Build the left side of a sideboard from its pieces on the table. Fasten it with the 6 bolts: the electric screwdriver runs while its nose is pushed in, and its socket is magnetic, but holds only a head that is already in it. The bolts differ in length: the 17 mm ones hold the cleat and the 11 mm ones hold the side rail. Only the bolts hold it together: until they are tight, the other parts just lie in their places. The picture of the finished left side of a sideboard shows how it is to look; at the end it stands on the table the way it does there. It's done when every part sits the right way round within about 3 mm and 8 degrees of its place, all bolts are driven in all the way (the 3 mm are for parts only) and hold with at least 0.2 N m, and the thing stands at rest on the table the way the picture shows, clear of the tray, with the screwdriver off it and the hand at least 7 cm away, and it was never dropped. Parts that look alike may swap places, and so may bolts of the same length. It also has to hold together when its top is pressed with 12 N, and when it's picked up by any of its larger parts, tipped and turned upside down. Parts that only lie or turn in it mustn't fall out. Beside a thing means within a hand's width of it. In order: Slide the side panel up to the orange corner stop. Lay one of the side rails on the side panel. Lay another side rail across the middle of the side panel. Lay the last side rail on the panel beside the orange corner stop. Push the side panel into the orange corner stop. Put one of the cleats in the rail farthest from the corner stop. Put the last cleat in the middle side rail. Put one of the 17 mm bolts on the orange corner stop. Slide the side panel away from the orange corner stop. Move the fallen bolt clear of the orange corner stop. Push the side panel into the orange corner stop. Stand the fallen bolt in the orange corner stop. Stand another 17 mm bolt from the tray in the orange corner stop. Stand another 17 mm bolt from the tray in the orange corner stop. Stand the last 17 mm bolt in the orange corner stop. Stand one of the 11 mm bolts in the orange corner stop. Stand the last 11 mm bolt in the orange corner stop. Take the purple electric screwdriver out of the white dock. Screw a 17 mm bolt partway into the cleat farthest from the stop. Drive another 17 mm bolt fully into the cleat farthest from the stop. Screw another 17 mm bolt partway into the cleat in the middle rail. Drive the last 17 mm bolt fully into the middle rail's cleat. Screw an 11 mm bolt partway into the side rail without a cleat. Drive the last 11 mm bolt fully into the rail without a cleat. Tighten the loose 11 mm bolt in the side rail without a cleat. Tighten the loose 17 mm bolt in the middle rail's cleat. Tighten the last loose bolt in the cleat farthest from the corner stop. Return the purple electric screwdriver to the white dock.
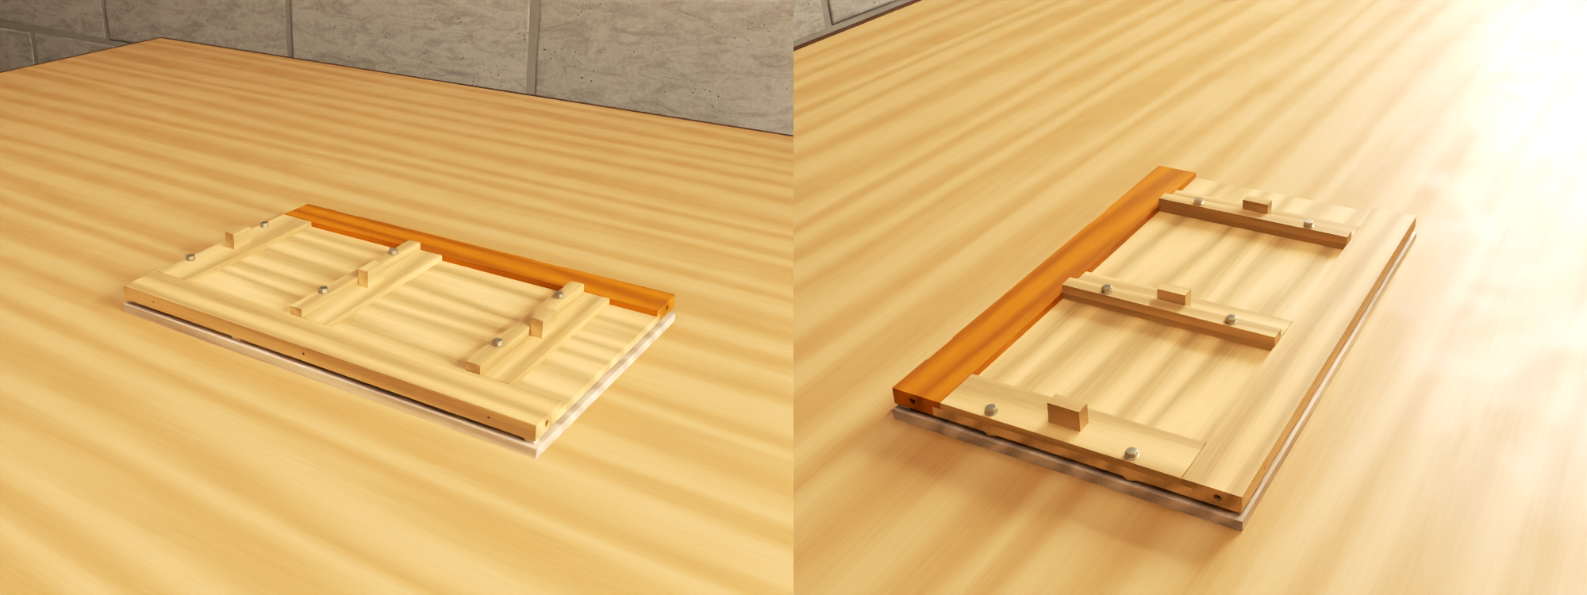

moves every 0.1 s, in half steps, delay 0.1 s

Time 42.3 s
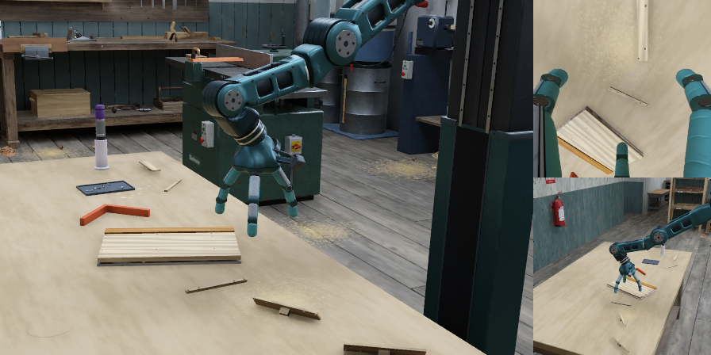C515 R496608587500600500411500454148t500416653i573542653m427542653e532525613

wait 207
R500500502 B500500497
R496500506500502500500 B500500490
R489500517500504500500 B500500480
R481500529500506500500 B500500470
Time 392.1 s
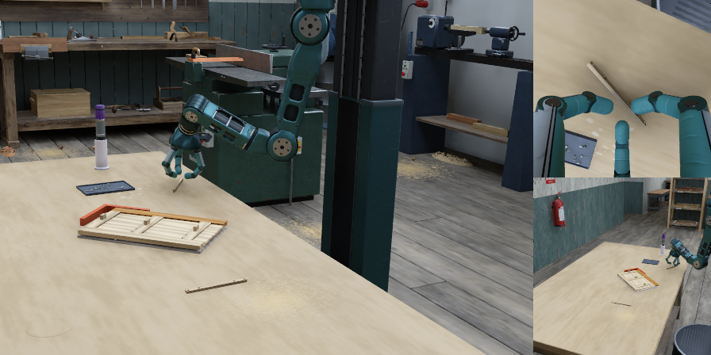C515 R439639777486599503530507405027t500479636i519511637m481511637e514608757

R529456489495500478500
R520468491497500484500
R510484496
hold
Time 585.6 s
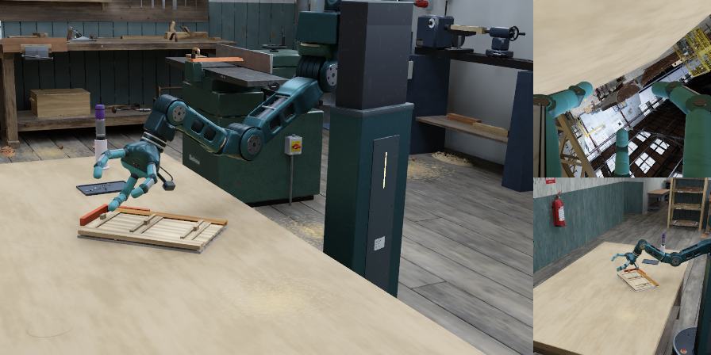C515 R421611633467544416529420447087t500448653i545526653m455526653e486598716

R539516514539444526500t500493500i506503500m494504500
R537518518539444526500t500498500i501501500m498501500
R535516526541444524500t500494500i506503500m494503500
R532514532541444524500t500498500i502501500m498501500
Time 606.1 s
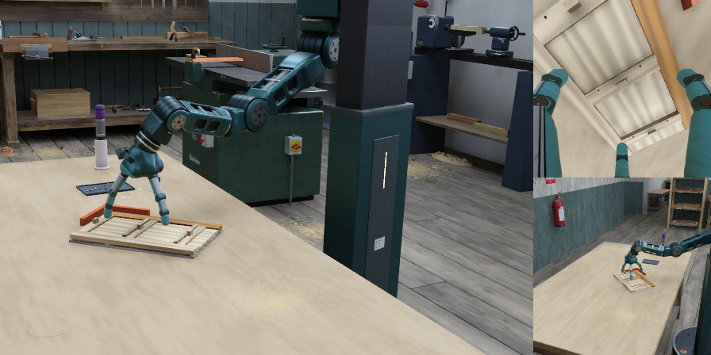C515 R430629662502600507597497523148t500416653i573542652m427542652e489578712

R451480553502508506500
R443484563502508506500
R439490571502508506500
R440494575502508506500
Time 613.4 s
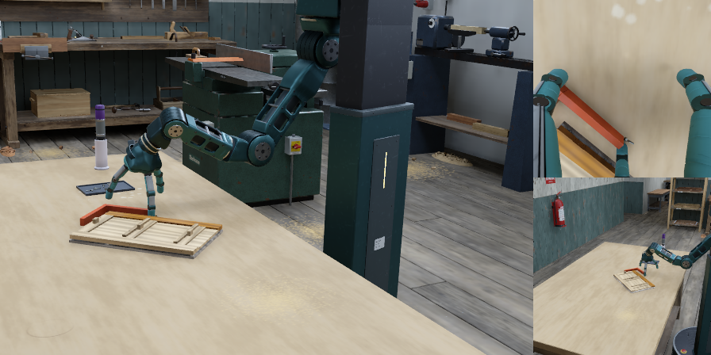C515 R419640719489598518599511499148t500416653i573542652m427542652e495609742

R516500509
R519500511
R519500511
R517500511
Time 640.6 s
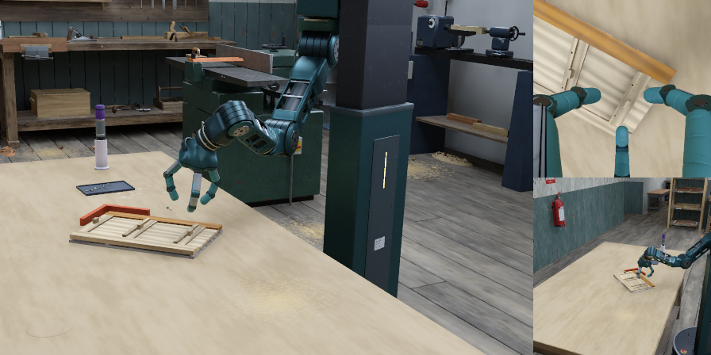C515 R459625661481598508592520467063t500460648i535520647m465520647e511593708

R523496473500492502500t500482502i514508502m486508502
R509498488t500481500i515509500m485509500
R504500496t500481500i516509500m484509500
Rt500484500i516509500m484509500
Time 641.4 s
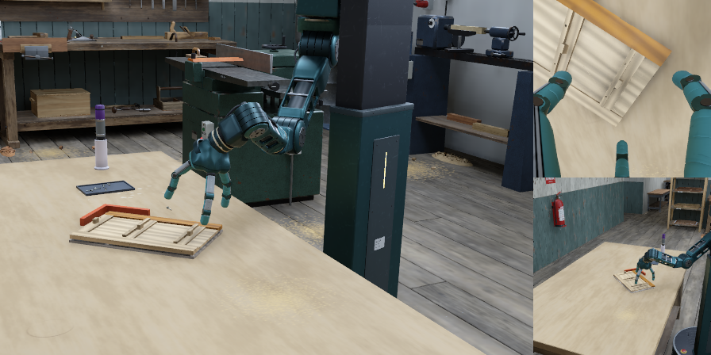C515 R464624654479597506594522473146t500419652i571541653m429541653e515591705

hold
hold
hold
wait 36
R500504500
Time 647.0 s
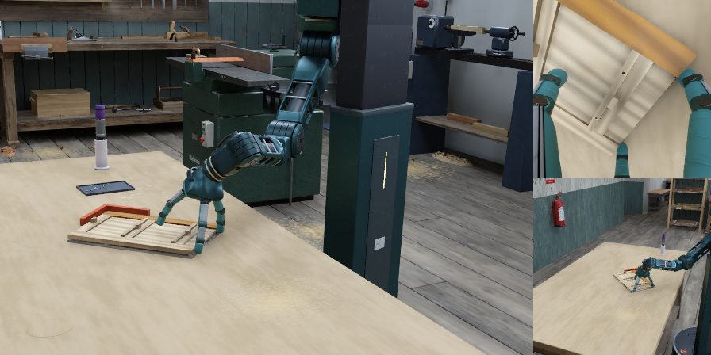C515 R460641656479598506594522473148t500415652i573542652m427542653e514594709

R490502504
hold
hold
hold
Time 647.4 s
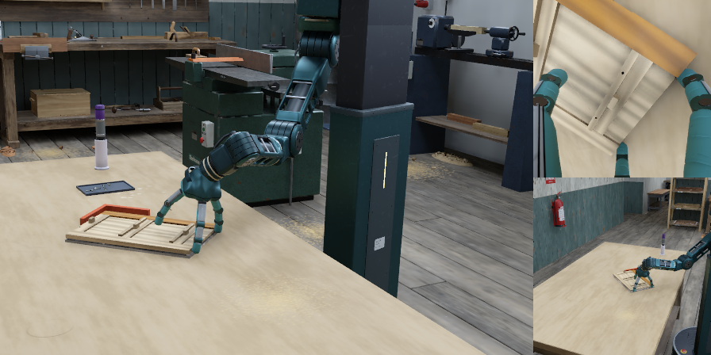C515 R459641656479598506594522473148t500415652i573542652m427542653e513594709

R496502502
hold
hold
hold
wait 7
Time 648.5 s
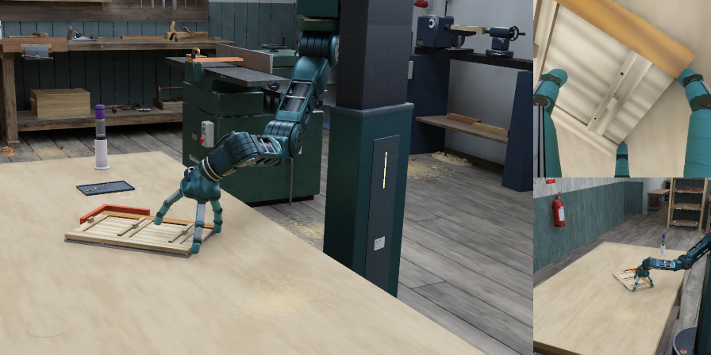C515 R459641656479598506594522473148t500415652i573542652m427542653e513594709

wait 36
R500498500
R504494498
R506480498
R508464498
R506458498
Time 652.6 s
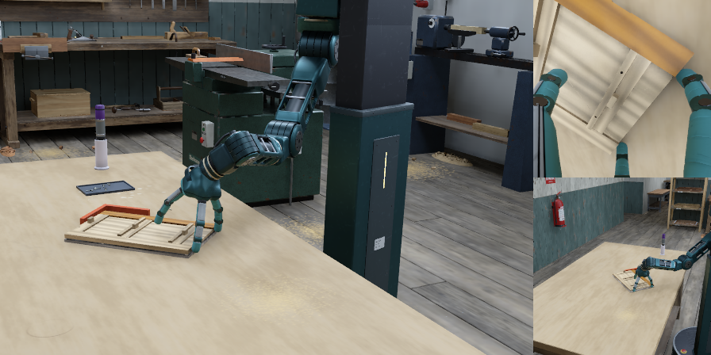C515 R459640656479598506594522473148t500415652i573542653m427542653e513594709

R504464500
R500478500
hold
R500498500
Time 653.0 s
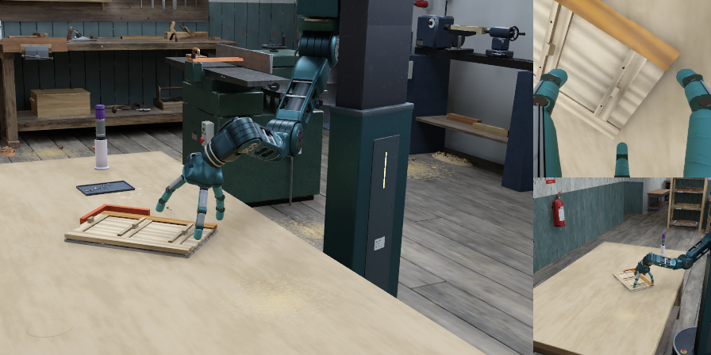C515 R460632656479597506594522473148t500415652i573542653m427542653e513593708

hold
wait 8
R498496502500502500500
R492490502498504500500
R482480503496508498500
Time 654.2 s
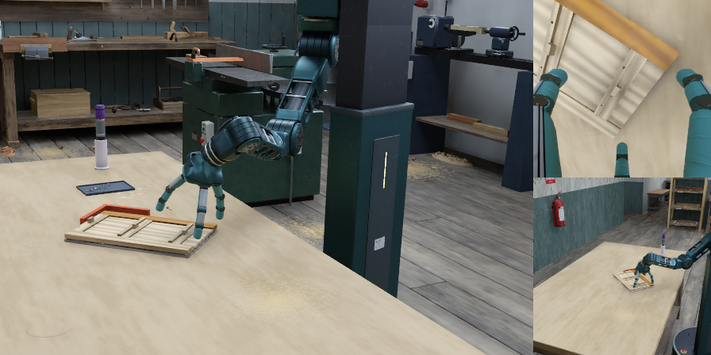C515 R460632656479597506594522472148t500415652i573542653m427542653e513593707

R470472505494514494500
R458468508492520490500
R449468513491524488500
R445468515489526489500
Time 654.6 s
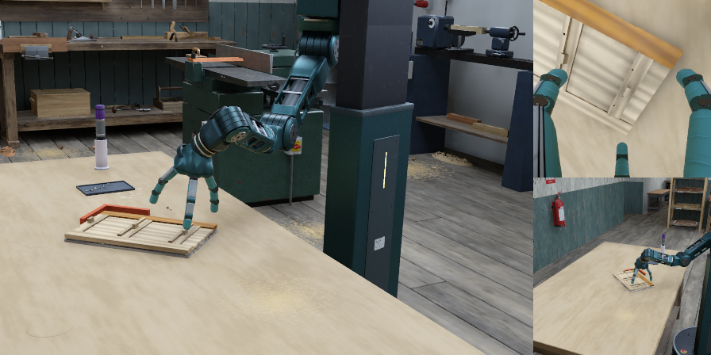C515 R454627657483598504591517463148t500415652i573542653m427542653e508588706

R443468519490528491500
R443466523490530491500
R445464527489530489500
R447466527490526491500
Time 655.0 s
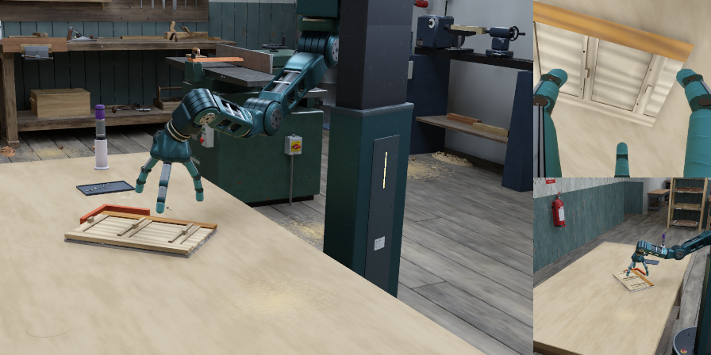C515 R443620661491600500583507444148t500415652i573542653m427542653e497578705

R453468526490524493500
R465474522492520494500
R477482515496514496500
R486490509498508496500
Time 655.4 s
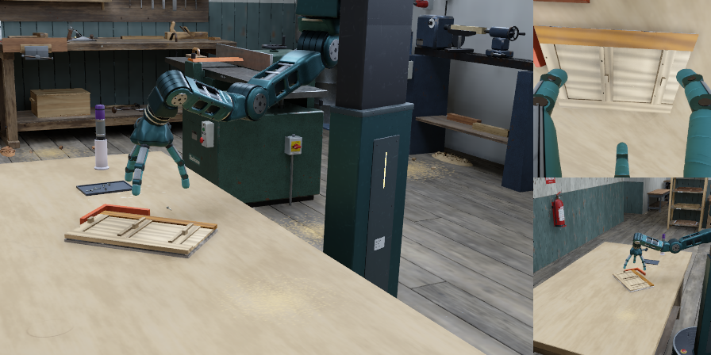C515 R433614666496600493572498430148t500415652i573542653m427542653e488570708

hold
hold
hold
hold
hold
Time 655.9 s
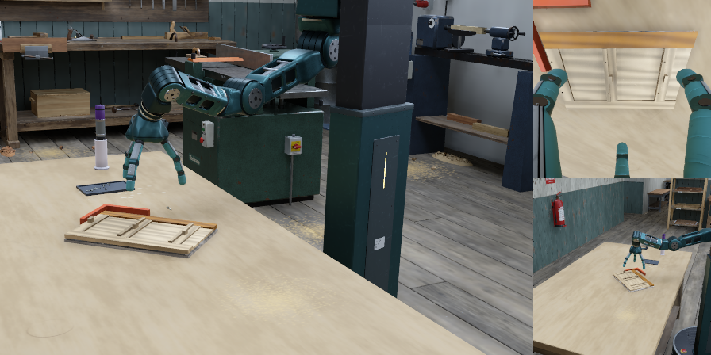C515 R431612667498600492569496428148t500415652i573542653m427542653e486567708

R500504500
R500518500e502520500
R500534500e502536500
R500540500e502544500
R500532500
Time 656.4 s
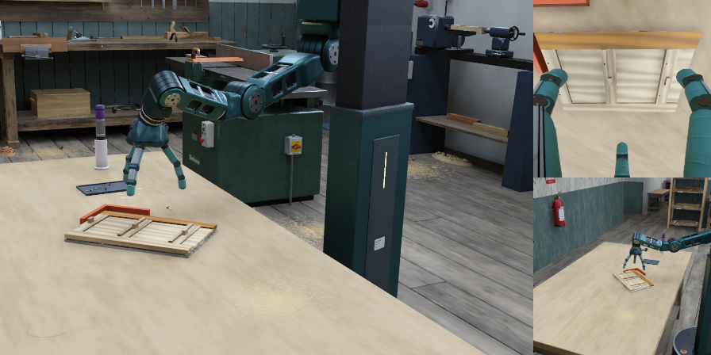C515 R431617667498600492569496428148t500415652i573542653m427542653e486571708

R500520500
hold
hold
hold
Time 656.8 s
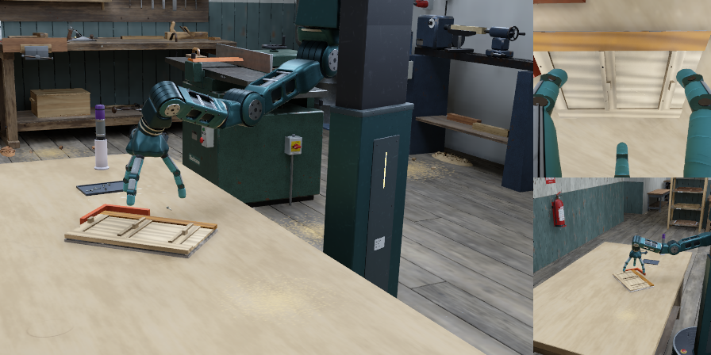C515 R431621667498600493569496428148t500415652i573542653m427542653e486574708

hold
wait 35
R498500508
R495502518
R488506537
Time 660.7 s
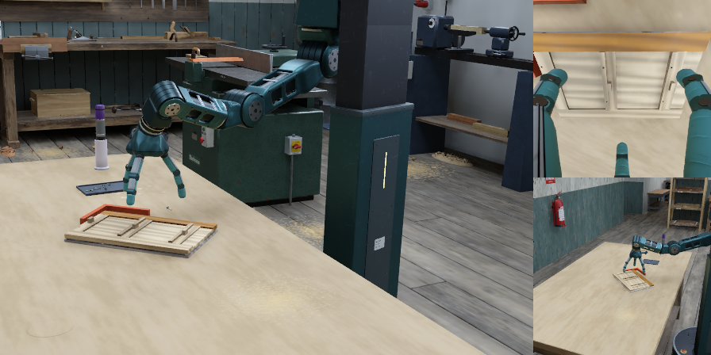C515 R431621668498600492569496428148t500415652i573542653m427542653e486575708

R481510555
R475512565
R475510569
R479508559
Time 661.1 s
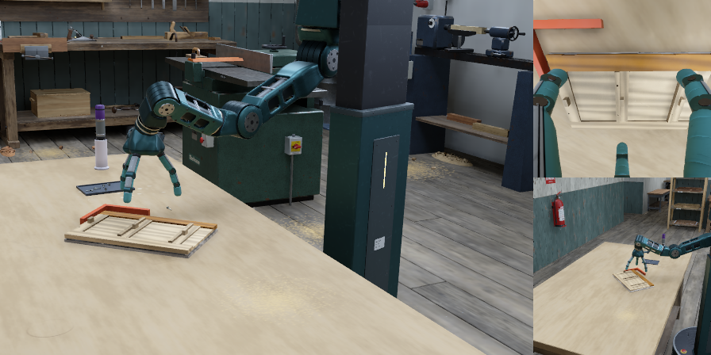C515 R427623679498600492569496428148t500415652i573542653m427542653e485583714

R486506541
R493502520
R496500508
hold
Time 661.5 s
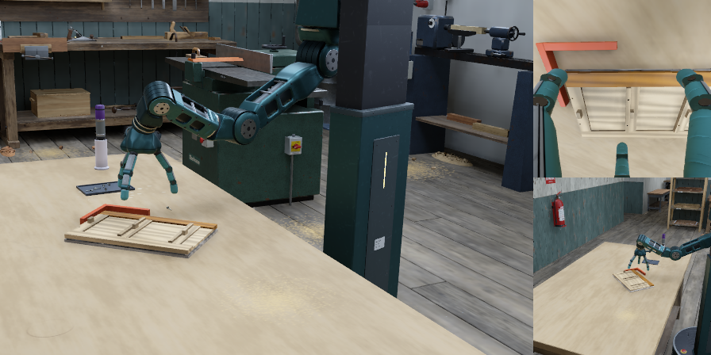C515 R424624686498600492569496428148t500415652i573542653m427542653e483589720

R500500500
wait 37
R502500498
R505502486
R511506469
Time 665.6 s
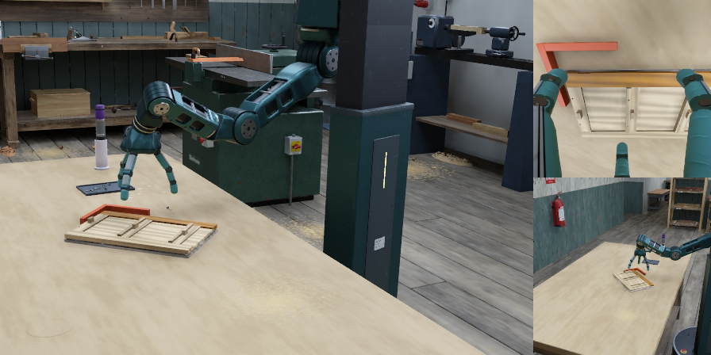C515 R424624686498600492569496428148t500415652i573542653m427542653e483589720

R519510443
R524514425
R526526423
R521538437500500502500
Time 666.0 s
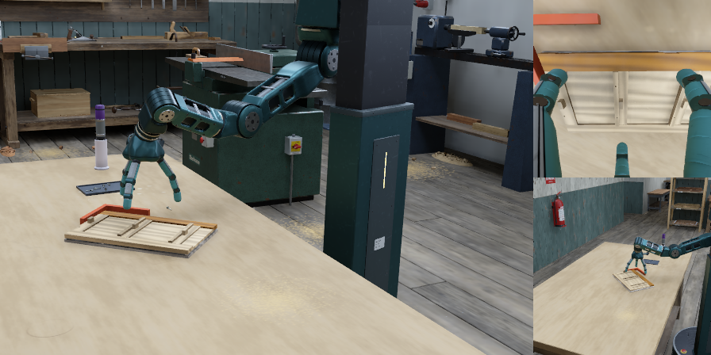C515 R428627674498600493569496428148t500415652i573542653m427542653e485583714

R514550461
R505552482
R502546496
R500532504
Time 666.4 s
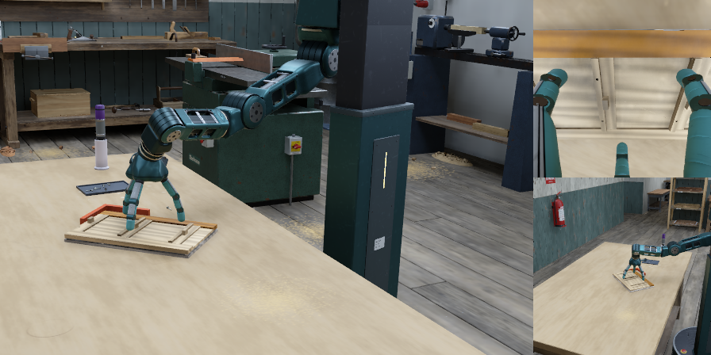C515 R431637666497600493569497428148t500415652i573542653m427542653e487576708

R502520506
R502508506
hold
hold
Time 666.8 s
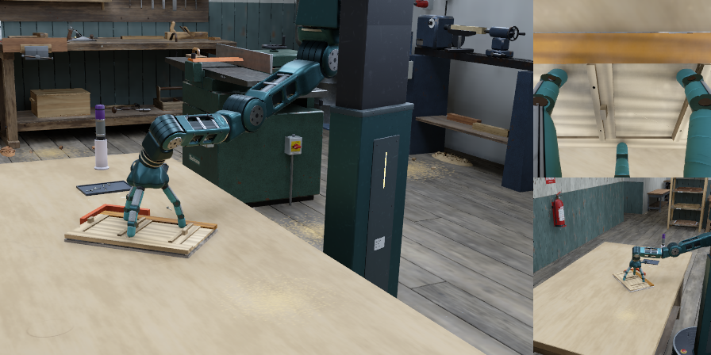C515 R431640667497600493569497428148t500415652i573542652m427542653e487578709

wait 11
Rt500501500
hold
hold
hold
hold
hold
hold
Rt500500501
hold
hold
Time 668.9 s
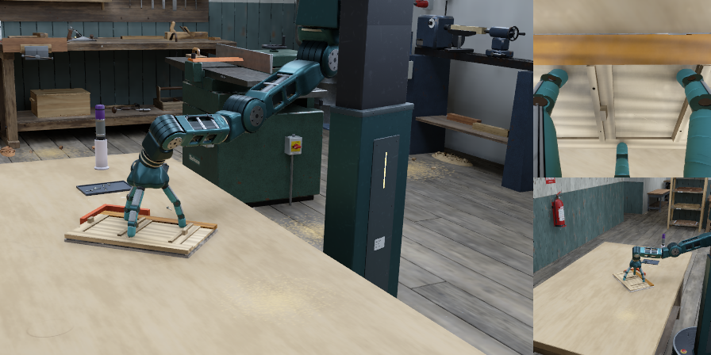C515 R431640667498600493569496428148t500416653i573542653m427542653e487579709

hold
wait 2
R500502504t500499499
R500502506
R500502510498498500500
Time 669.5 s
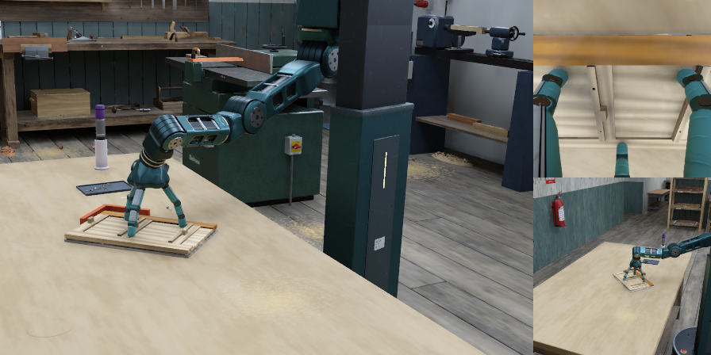C515 R431640668497600493569497428148t500416653i573542652m427542653e487579710

R502502510
R503502512
R503504514t500501500
R503504516
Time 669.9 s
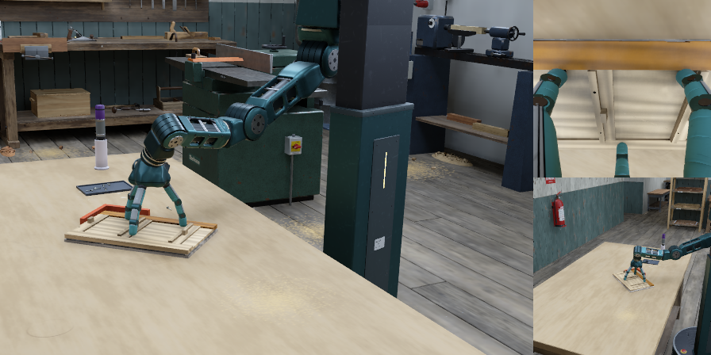C515 R432640669497600492570496428148t500415652i572542653m427542653e488584711

R505506518
R505506520
R505506520t500499500
R503506518
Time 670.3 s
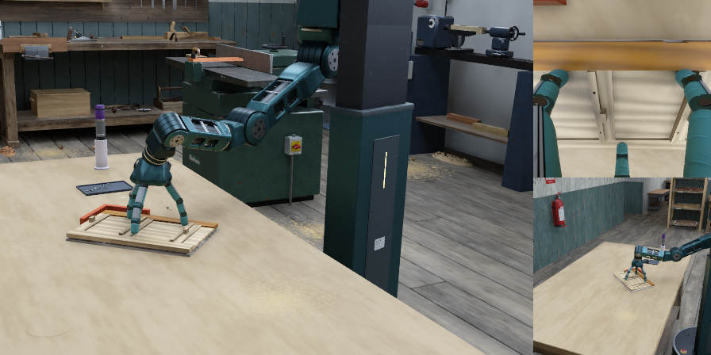C515 R432640671498600492570496428148t500417652i572542653m427542653e489587713

R503506516
R503508518502498500500
R503508518
R503506516
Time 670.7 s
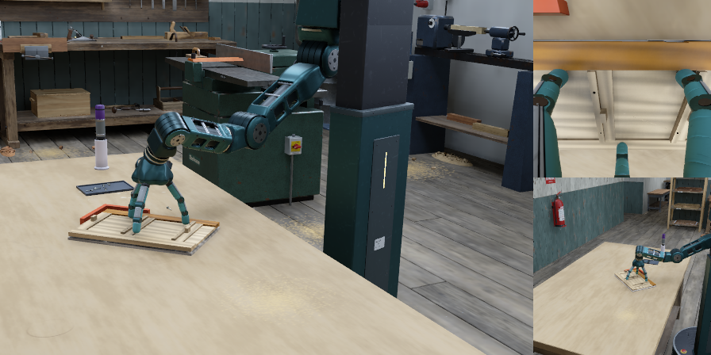C515 R433640673498600492570496429148t500416653i572542653m427542653e490590715

R503506514
hold
R500506510
hold
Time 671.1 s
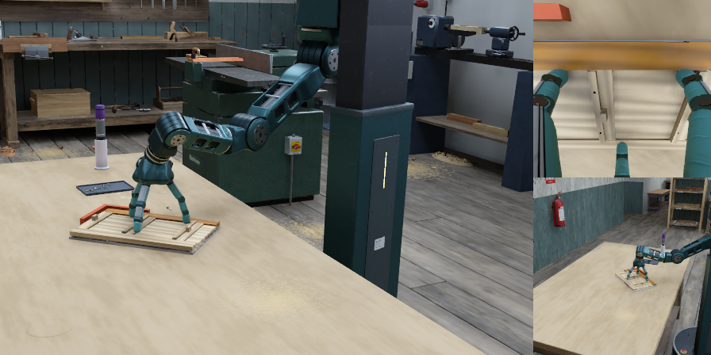C515 R433640674498600492570496429148t500416653i572542653m427542653e490592715

hold
hold
hold
R500506506
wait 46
R500504508
hold
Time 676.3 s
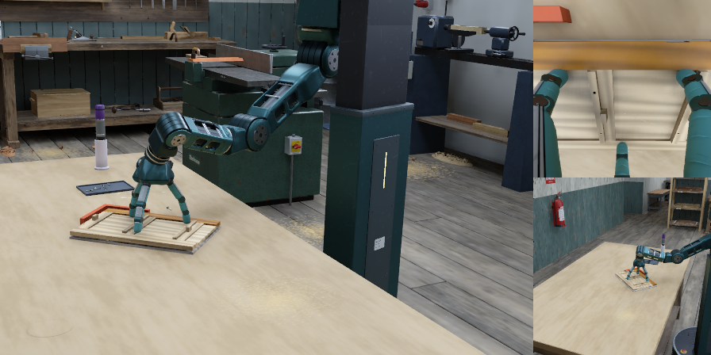C515 R433640675498600492570496429148t500416653i573542653m427542653e490592716

R502504510
R503504512
R503504512
R503504512
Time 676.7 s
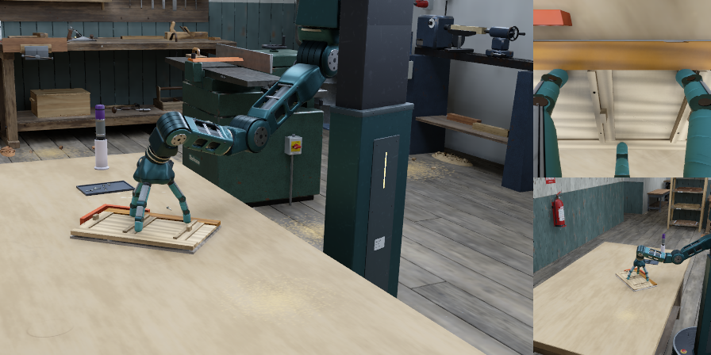C515 R434640675498600492570496429148t500416653i572542653m427542653e490593716

R503504512
R501504512
R500504510
hold
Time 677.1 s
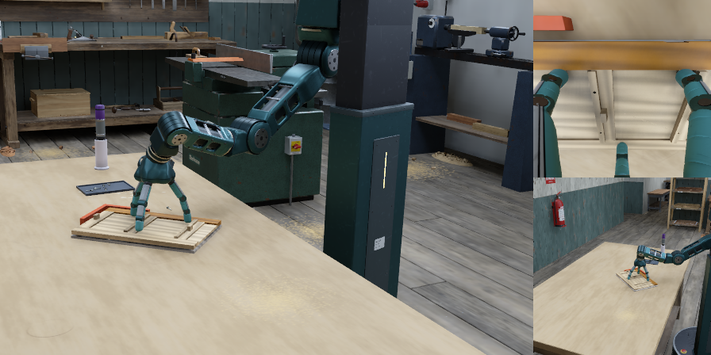C515 R434640677498600492570496429148t500416653i572542653m427542653e491594717

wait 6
Ri501501499
Rt500499499
Rt500498499
hold
Ri502501500
Rt500498500
hold
Ri502501499
hold
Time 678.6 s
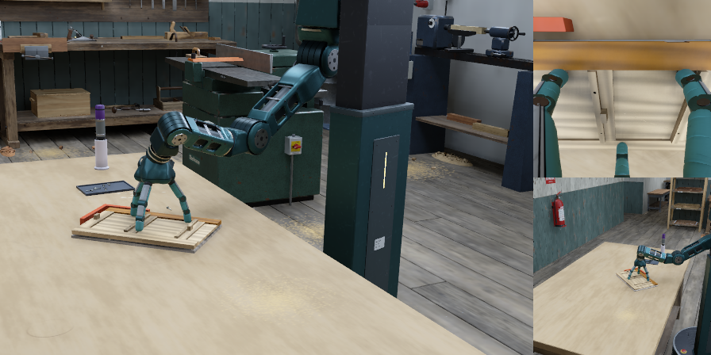C515 R434640677498600492570496429148t500416653i572542653m427542653e491595717

hold
Ri503502499
Rt500497499
hold
Ri503502498
hold
hold
Rt500497498
Ri504502498
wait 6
Rt500496499
Ri504502498
hold
hold
Ri505503499
hold
hold
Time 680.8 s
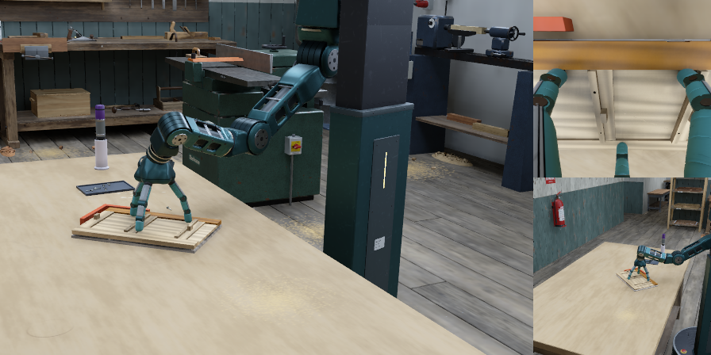C515 R434640677498600492570496429148t500414652i575543652m427542653e491595717

Rt500501500i499500500
Rt500502501i497498501
hold
Rt500502501
Rt500501500
Ri499499500
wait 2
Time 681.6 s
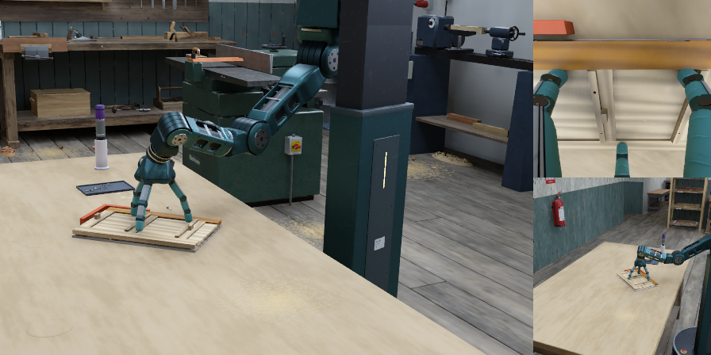C515 R434640677498600493570496429148t500416652i573542652m427542653e491595717

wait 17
R500502502
hold
R502502504
R502502506
hold
R500502506
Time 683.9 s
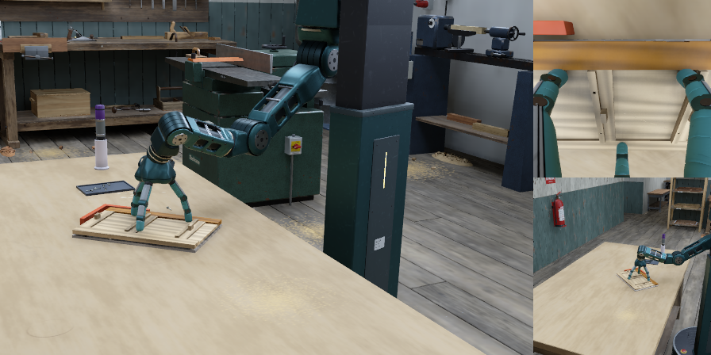C515 R434640677498600493570496429148t500416652i573542652m427542653e491595718

hold
hold
hold
hold
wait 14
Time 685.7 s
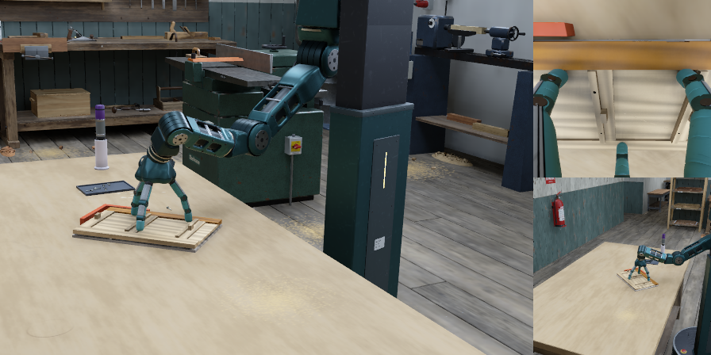C515 R434640678498600493570496429148t500416652i573542652m427542653e491596718

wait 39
R500502502
R500498500
R498492496
R496478496
R496462498
R493452510
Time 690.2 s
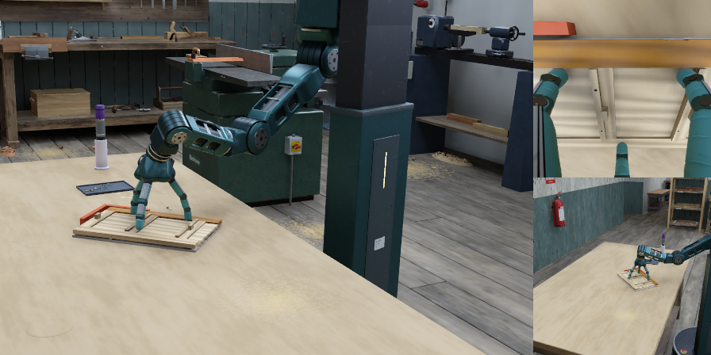C515 R434638677498600493570496429148t500416652i573542652m427542653e491594717

R482454533
R473464553
R465474566
R465478564
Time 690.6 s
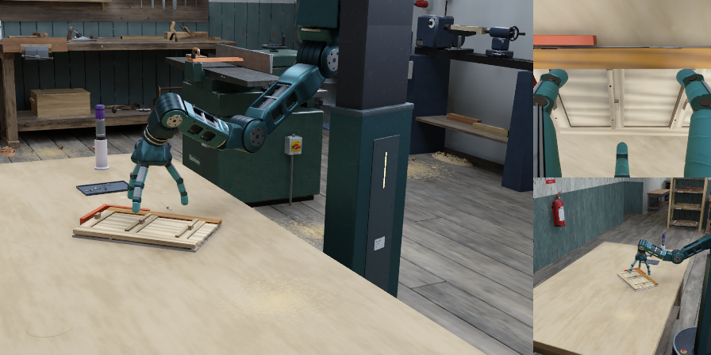C515 R430629683498600492570496429148t500416652i573542652m427542653e488594719

R472484549
R484490531
R493496514
hold
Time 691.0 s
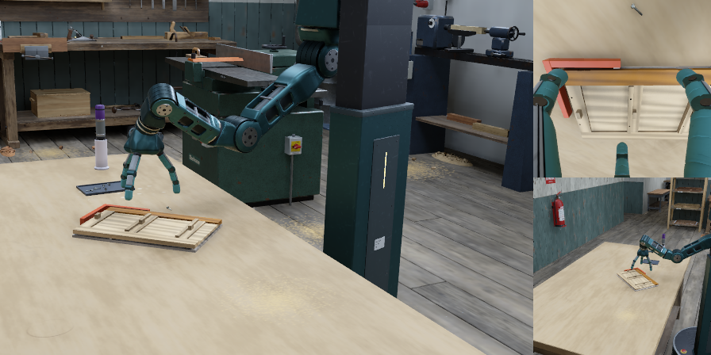C515 R424626694498600492570496429148t500416652i573542652m427542653e484595724

hold
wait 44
Rt500501500i499499500
R502502504t500507500i494497500m505497499
R505508512t500512500i490494500m510494500
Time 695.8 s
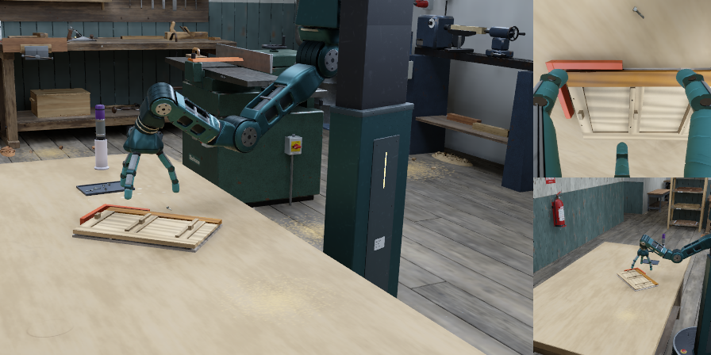C515 R424626694498600493570496429148t500417652i572542652m427542653e484595725

R511516521502500500500t500512500i490494500
R516526531504500500500t500509500i490494500m510494500
R522534543506498500500t500505500i490494500m509495500
R529536553506498498500t500504500i490494500m509495500
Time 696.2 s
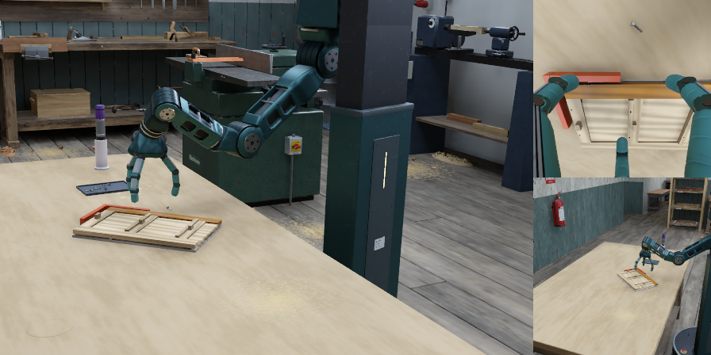C515 R427630700498600494570498429122t500431653i559534653m440535653e486599727

R533532554506500498500t500505500i490494500m509495500
R533524552506500498500t500507500i490494500m509495500
R526516541506500498500t500508500i490494500m510495500
R517510529t500508500i490494500m510494500
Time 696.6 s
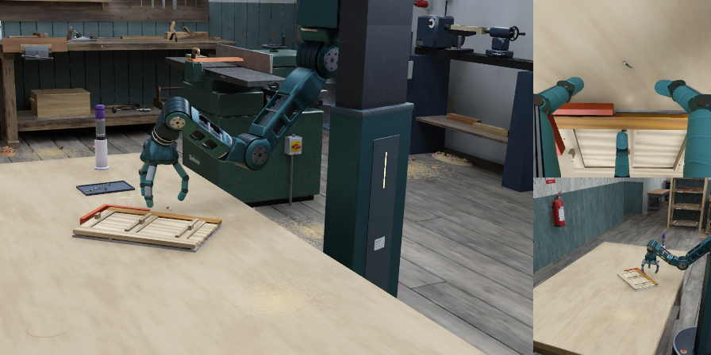C515 R433636711499600498571500429099t500438653i547527652m450529653e492609734

R509506516t500508500i490494496m510494500
R504502506t500508500i490494491m510494495
Rt500508500i490494487m510494490
Rt500510499i490494488m510494485
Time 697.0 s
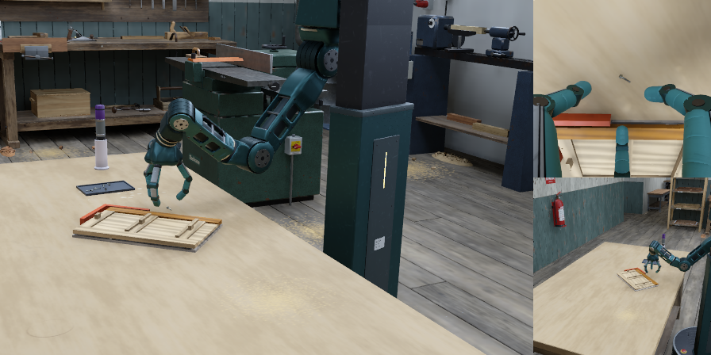C515 R435637714499600499571500429073t500448653i534520647m463521650e494612736

Rt500512493i490494492m510494488
Rt500512489i491495496m509495493
Rt500511487i492495499m509495498
Rt500512490i495497500m509495499
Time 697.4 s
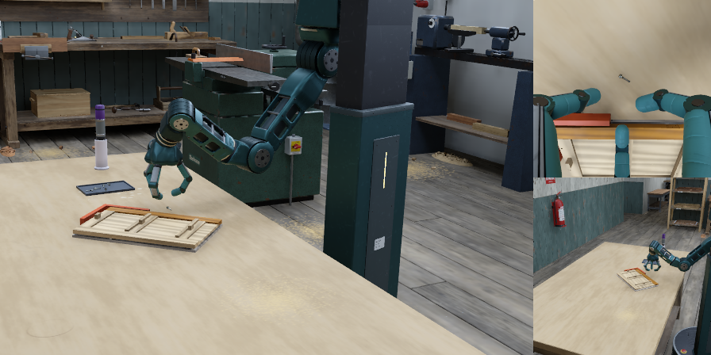C515 R435637713499600499571500429045t500462644i522513637m475514637e494612736

Rt500509494i496497500m505497500
Rt500507498i495497500m505497500
Rt500505500m504498500
Rt500505500
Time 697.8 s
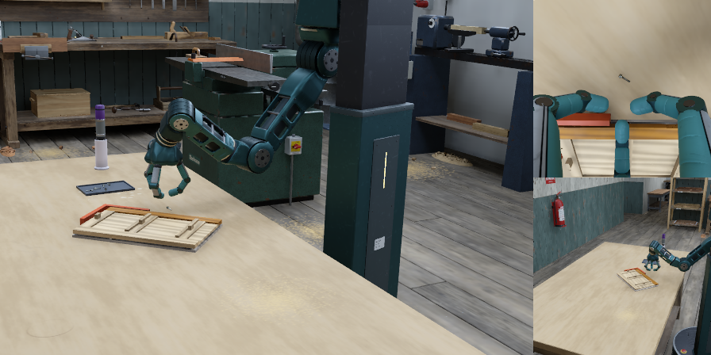C515 R435637713499600499571500429027t500473637i517510637m482510637e493612736

Rt500507500
hold
Rt500505500
Rt500501499i498499499m503498499
